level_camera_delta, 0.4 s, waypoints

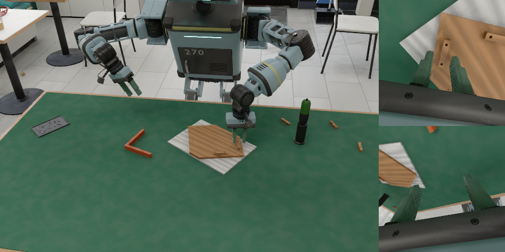R -272 827 1406, 47 88 -9, -65 42 64, 68. L 170 944 1203, -1 100 0, -100 -1 -2, 28. Base. Camera 1752, -2 59 81, 100 4 0

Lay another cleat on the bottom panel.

R500500500 L561469546500532500512 B500500500
